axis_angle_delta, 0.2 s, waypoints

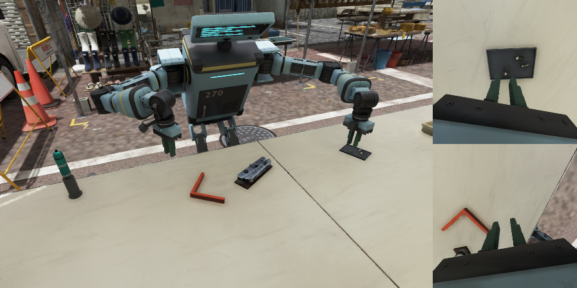R 447 -347 893, 0 -1 -100, -87 -50 1, 24. L 555 460 814, 0 0 -100, 99 13 0, 20. Base. Camera 1265 -419 1413, -81 26 -52, 32 95 -3

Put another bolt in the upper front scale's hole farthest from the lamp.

right position: 0.0 0.0 0.0
left position: 0.0 -0.1 0.0; rotation: -0.52 0.04 -0.86 0.1
base: 0.0 0.0 0.0
